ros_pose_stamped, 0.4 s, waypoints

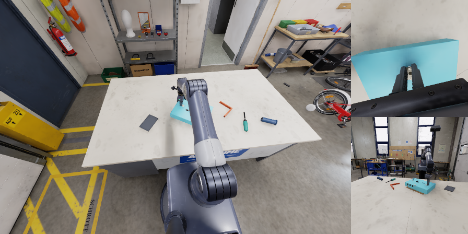R 699 25 82, 0 0 -100, 92 -40 0, 12. Base. Head -6 54. Camera 15 146 842, 58 -6 -81, -10 -99 0
pose: {position: {x: 0.6995, y: 0.0253, z: 0.0822}, orientation: {x: -0.837, y: -0.547, z: 0.001, w: 0.002}}
gripper: {position: 0.0121}
base: {forward: 0.0000, left: 0.0000, turn_left: 0.000}
head: {pan: -0.103, tilt: 0.941}

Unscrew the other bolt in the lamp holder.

pose: {position: {x: 0.6983, y: 0.0250, z: 0.0803}, orientation: {x: -0.837, y: -0.547, z: 0.001, w: 0.001}}
